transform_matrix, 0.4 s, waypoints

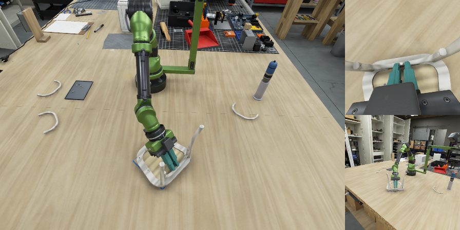R 509 128 39, 42 45 -79, 75 -66 2, 11. Camera 835 110 656, -68 1 -73, -2 100 3
matrix: 0.505 0.754 0.421 0.509 0.603 -0.657 0.453 0.128 0.618 0.025 -0.786 0.039; gripper: 0.011

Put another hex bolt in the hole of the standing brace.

matrix: 0.508 0.754 0.416 0.507 0.607 -0.657 0.448 0.126 0.611 0.025 -0.791 0.045; gripper: 0.021
